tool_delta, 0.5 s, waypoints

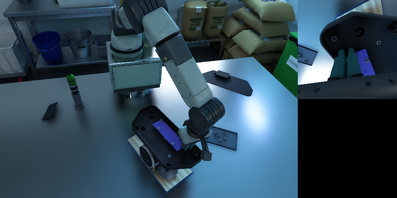R 146 624 410, -7 98 18, -93 0 -36, 8. Camera 1517, 1 69 72, 100 -2 0

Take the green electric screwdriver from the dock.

R500500500500500500515
